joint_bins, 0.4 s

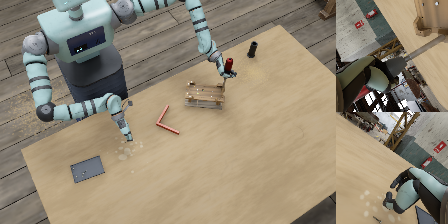R joints 72 32 -75 99 47 -96 136, 561 -20 81, 25 15 -96, 95 -25 20, 5, tips 14 27 90, 15 52 92, 5 36 62. L joints 84 97 -111 95 123 34 -107, 582 567 208, 68 67 -30, -71 70 -6, 0, tips 13 -34 102, 18 -39 103, 5 -34 100. Torso joints 219. Base. Camera 1260 -231 1492, -44 27 -86, 51 86 0

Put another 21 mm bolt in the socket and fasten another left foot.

125 124 124 116 174 107 116 15 128 128 128 128 128 128 128 128 128 127 127 128 127 127 129 129 0 128 128 128 128 128 128 128 128 128 129 128 128 128
